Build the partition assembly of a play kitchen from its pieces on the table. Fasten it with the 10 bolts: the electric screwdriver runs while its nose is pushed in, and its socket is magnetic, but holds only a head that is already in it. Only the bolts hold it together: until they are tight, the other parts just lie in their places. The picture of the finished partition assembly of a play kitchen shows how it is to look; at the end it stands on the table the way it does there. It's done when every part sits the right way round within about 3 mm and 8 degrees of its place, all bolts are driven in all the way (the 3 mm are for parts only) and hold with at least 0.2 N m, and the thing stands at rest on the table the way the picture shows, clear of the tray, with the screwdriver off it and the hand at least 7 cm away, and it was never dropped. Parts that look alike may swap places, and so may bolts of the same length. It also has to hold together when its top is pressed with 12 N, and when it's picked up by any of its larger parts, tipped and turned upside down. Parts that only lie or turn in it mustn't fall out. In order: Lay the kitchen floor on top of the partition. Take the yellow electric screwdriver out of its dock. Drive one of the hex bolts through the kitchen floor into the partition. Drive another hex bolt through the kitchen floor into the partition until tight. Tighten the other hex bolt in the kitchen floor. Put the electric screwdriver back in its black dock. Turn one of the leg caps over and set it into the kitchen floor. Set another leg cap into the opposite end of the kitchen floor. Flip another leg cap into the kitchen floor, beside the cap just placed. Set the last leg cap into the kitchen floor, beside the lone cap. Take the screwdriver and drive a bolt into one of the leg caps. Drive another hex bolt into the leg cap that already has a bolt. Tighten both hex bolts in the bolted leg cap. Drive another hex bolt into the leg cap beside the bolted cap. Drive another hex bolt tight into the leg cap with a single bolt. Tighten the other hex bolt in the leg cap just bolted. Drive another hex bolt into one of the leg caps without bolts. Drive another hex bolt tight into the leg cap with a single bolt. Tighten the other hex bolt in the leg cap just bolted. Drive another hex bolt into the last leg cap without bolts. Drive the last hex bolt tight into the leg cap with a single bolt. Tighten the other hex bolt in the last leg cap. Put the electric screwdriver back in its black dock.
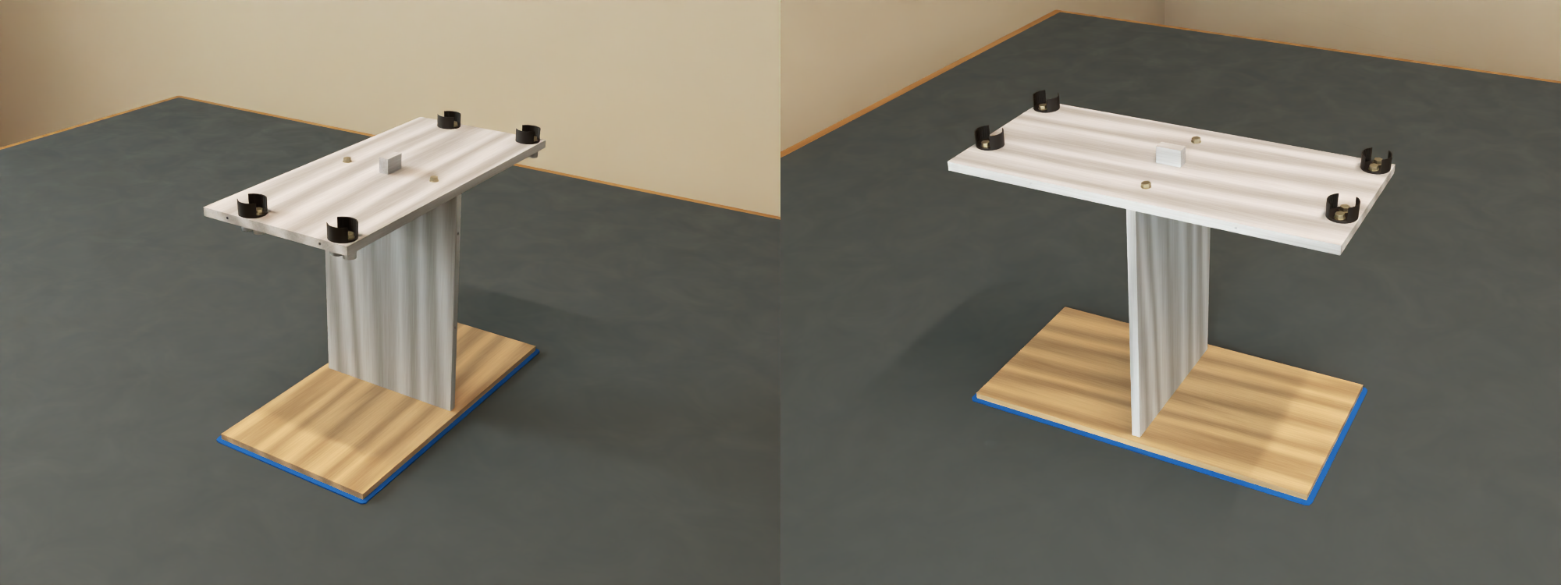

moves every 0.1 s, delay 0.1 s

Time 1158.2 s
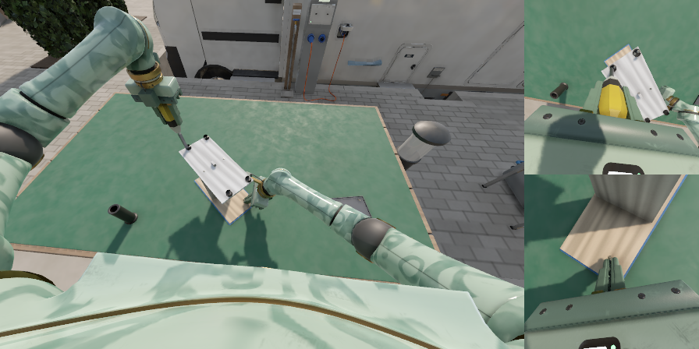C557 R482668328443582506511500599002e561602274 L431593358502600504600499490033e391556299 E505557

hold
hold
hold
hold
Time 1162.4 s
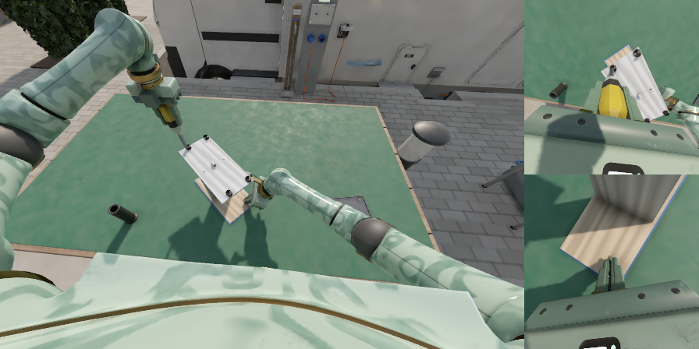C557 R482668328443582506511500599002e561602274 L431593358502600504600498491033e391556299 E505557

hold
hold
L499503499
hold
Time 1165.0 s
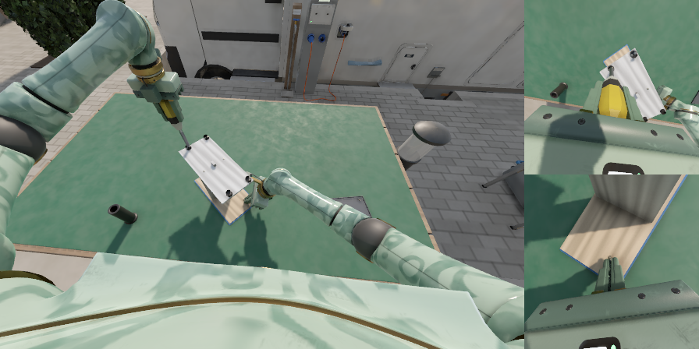C557 R482668328443582506511500599002e561602274 L433591359502600503600499490033e393555301 E505557

hold
L501500501
hold
L501499500
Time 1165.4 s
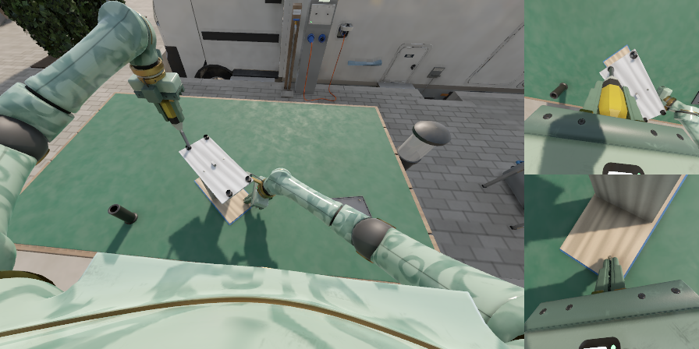C557 R482668328443582506511500599002e561602274 L433592360502600503600499490033e394555301 E505557

L501499499
L500499498e501504499
hold
L499500499
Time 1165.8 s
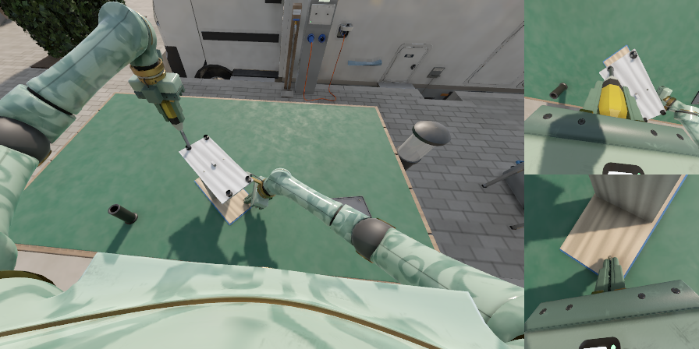C557 R482668328443582506511500599002e561602274 L433592359502600503600498490033e394556301 E505557

L500500500
hold
hold
L500500500
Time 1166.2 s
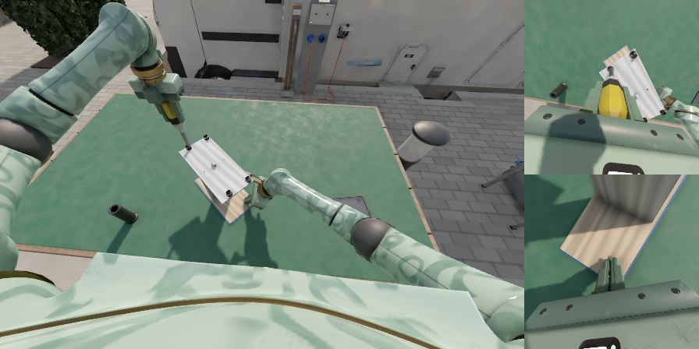C557 R482668328443582506511500599002e561602274 L433592359502600503600498490033e394556301 E505557

hold
hold
hold
hold
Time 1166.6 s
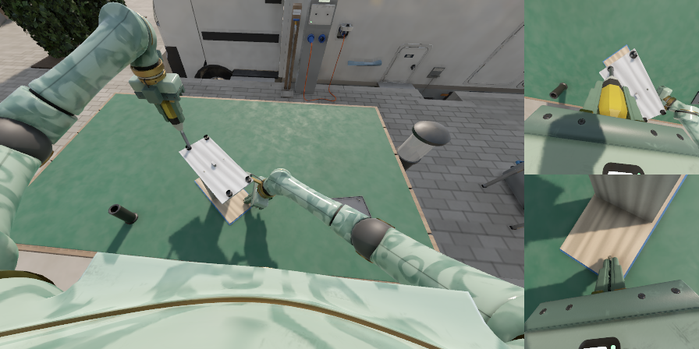C557 R482668328443582506511500599002e561602274 L433592360502600503600498490033e394556301 E505557

L500499500
L500497500
hold
L500498500
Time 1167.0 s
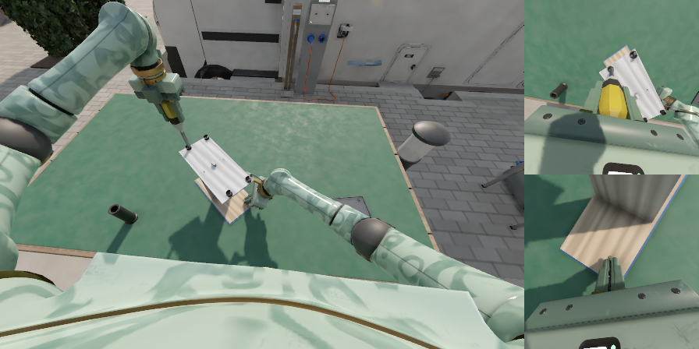C557 R482668328443582506511500599002e561602274 L433592360502600503600498490033e394556301 E505557

L501499500
L502499499
hold
L500500499
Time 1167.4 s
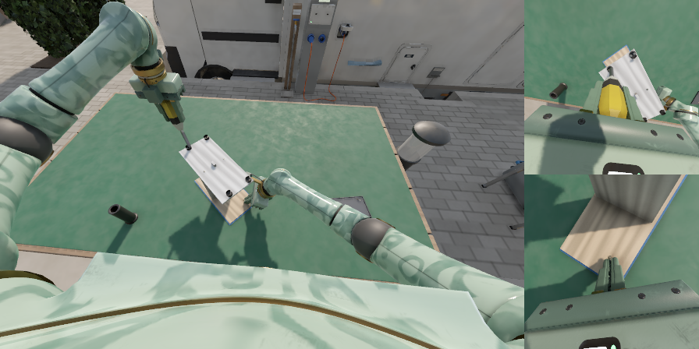C557 R482668328443582506511500599002e561602274 L433592359502600503600498490033e394556301 E505557

L499500499
L499500500
L499500500
L500500501
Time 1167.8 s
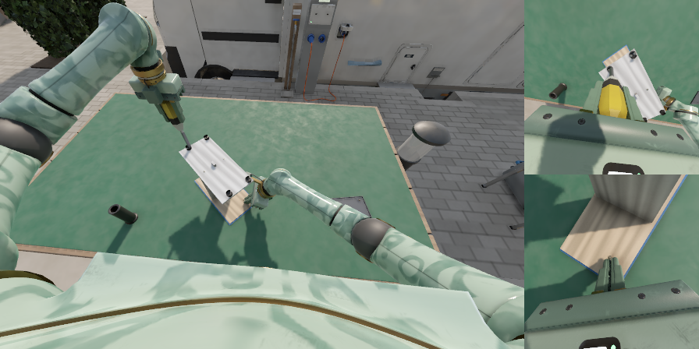C557 R482668328443582506511500599002e561602274 L433592360502600503600498490033e394556301 E505557

hold
L500501499
hold
L500501499
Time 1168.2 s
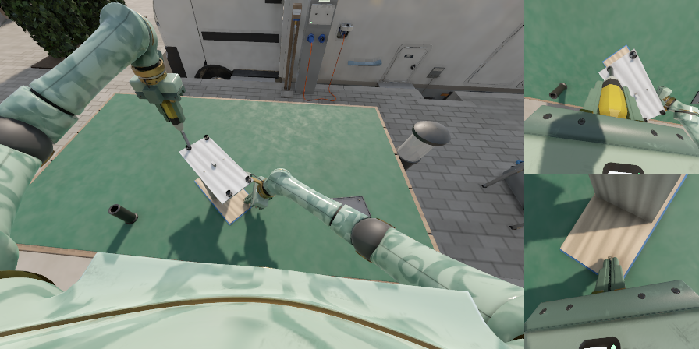C557 R482668328443582506511500599002e561602274 L433592360502600503600498490033e394556301 E505557

hold
hold
hold
hold
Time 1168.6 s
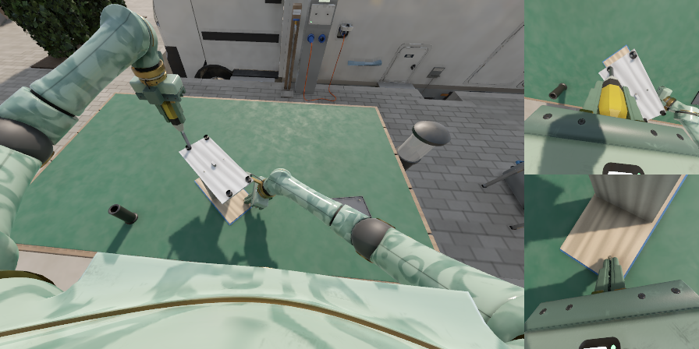C557 R482668328443582506511500599002e561602274 L433593360502600503600498490033e394557301 E505557

hold
L500501500
L500502500
L500503500
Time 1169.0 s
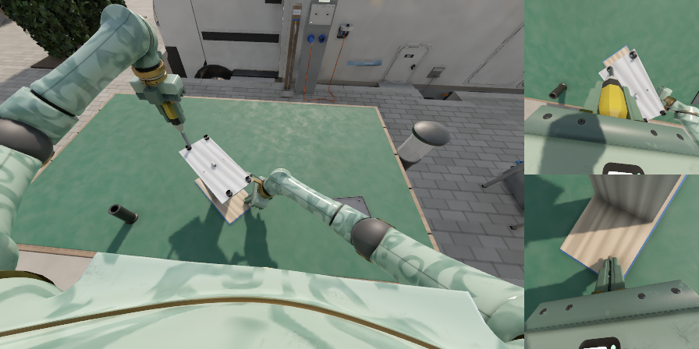C557 R482668328443582506511500599002e561602274 L433593360502600503600498490033e394557301 E505557

L500504500
hold
hold
hold
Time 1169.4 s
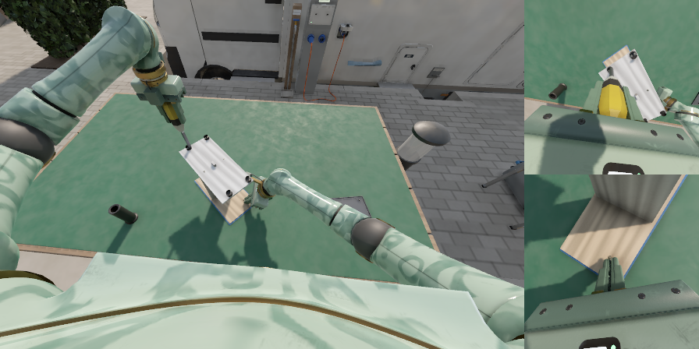C557 R482668328443582507511500599002e561602274 L433593360502600503600498490033e394557301 E505557

hold
L499503499
hold
hold
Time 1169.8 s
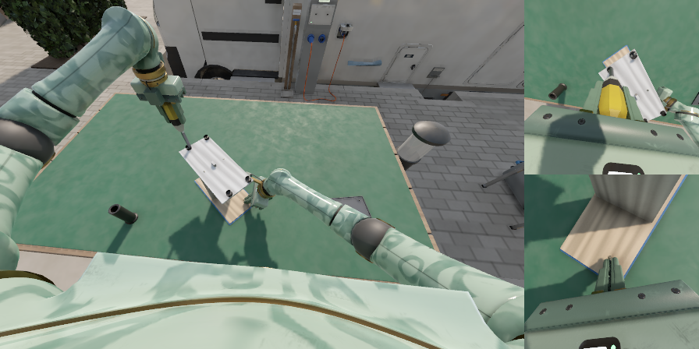C557 R482668328443582506511500599002e561602274 L433593360502600504600498490033e394557301 E505557

L500502500
L500503500
hold
hold
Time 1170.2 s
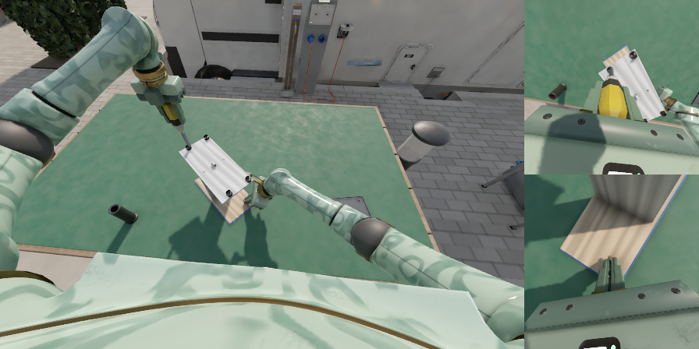C557 R482668328443582506511500599002e561602274 L433594360502600503600498490033e394557301 E505557

hold
hold
hold
hold
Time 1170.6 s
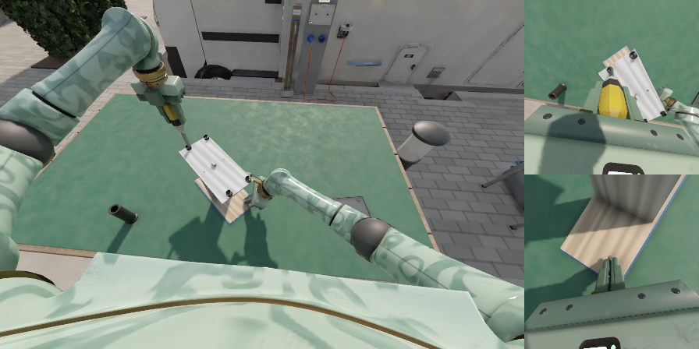C557 R482668328443582506511500599002e561602274 L433594360502600503600498490033e394557301 E505557

hold
hold
hold
L500503500
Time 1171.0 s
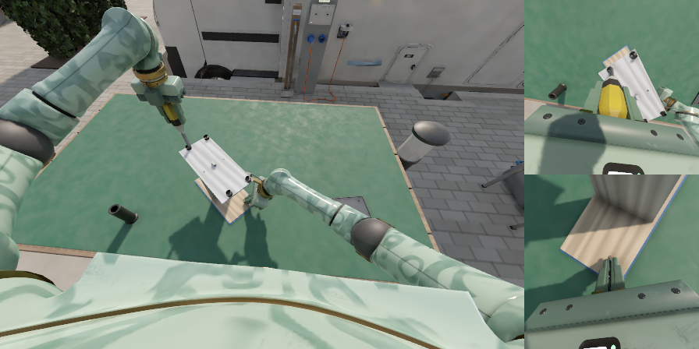C557 R482668328443582506511500599002e561602274 L433594360502600503600498490033e394557301 E505557

L501504500
hold
hold
L500502500
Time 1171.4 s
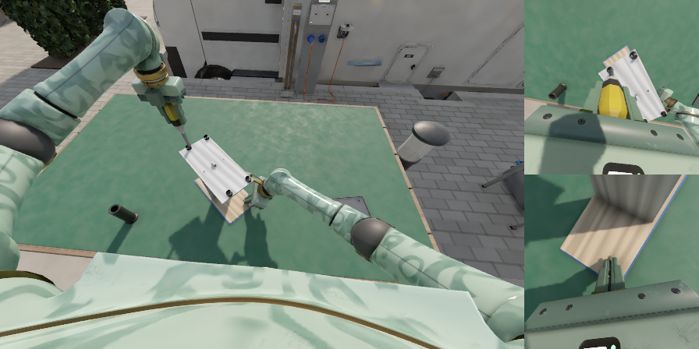C557 R482668328443582507511500599002e561602274 L433594360502600503600499490033e394557301 E505557

hold
hold
hold
L500503499
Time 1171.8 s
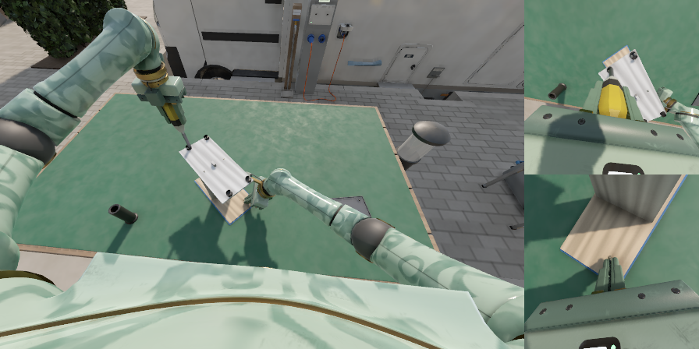C557 R482668328443582506511500599002e561602274 L433594360502600503600499491033e394557301 E505557

hold
hold
L500503500
hold
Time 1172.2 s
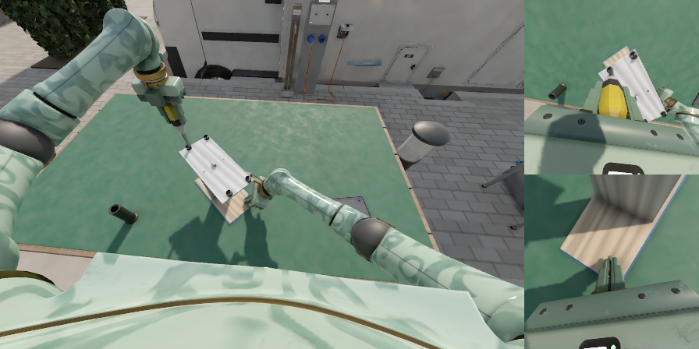C557 R482668328443582506511500599002e561602274 L433594360502600504600499491033e394557301 E505557

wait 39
L500502500
L500501500
L499497499
L499493499
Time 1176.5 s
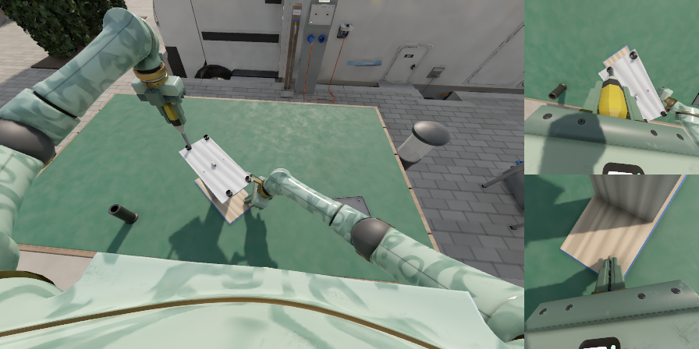C557 R482668328443582506511500599002e561602274 L433594360502600503600499490033e394557301 E505557

L500488498
L503480496
R502500499 L509480492
R504497499 L517482488500500498500
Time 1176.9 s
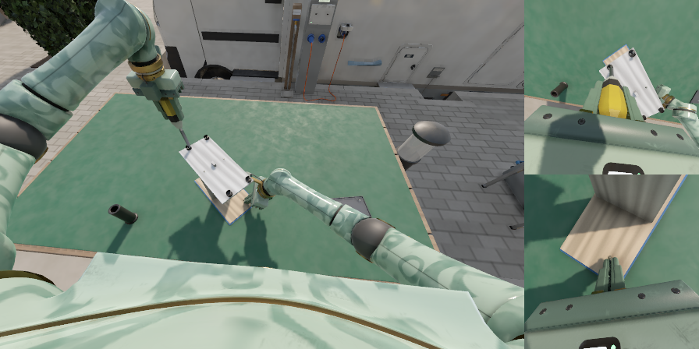C557 R483668328443582506511500599002e561602274 L434587358502600504600499490033e393553302 E505557

R507490498500500501500 L526487483499500497500
R510481497500500503500 L533490479499500497500
R515473495500500507500 L539492476499500497500e506499505
R517466494501500511500 L542492474500500496500
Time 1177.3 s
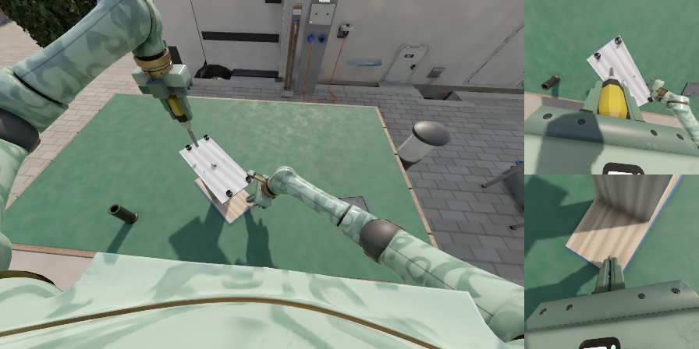C557 R487661327440580507511500599002e570603272 L447583350506600503599495491033e394550303 E505557

R519461492501499514500 L544493472499500495500
R519456491501499516500 L543493471499500496500
R518454490501500517500 L542494470499500496500
R517454490502500518500 L540494471500500496500e514501508
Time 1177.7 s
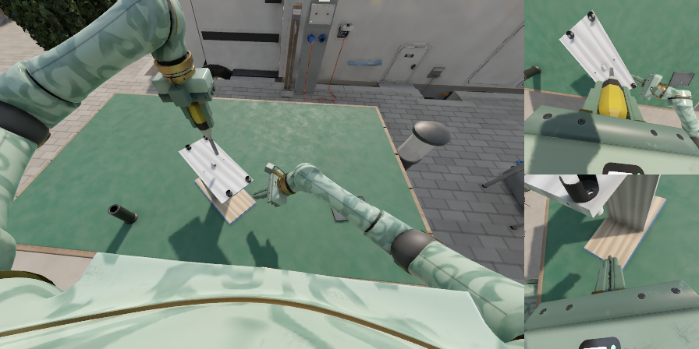C557 R495643323425566508511500599002e585602266 L465581338511599503599489491033e399548306 E505557

R518455488502499518500 L539494472499500495500
R520454487502499518500 L540494473499501495500
R520456489501500517500 L540495473499501496500
R517461492501500516500 L541495473500500496500e525500512
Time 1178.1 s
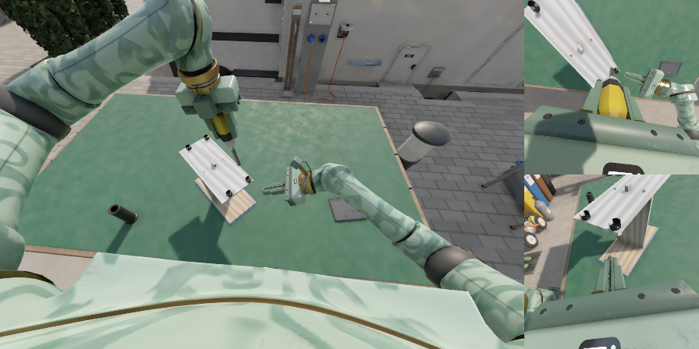C557 R503625318411546510511501599002e597601257 L482579327517598502598483490033e407548311 E505557

R512470495501499512500 L537495476500500496500
R508480496501499508500 L532495479499500497500
R504488498501500505500 L524495485499500497500
L517496489
